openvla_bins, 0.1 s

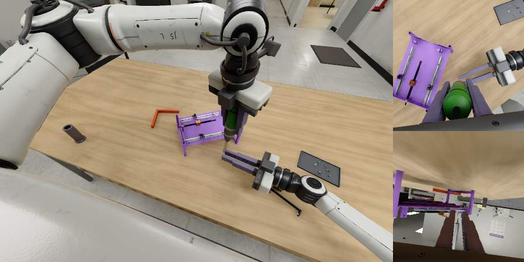R 115 93 522, -82 -30 49, -55 64 -54, 16. L 110 -16 415, 16 53 83, 68 56 -48, 37. Base. Head 18 50. Camera 539, 0 -65 -76

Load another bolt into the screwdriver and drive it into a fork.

134 129 126 126 130 126 31 128 123 126 128 126 126 0 128 128 128 128 128
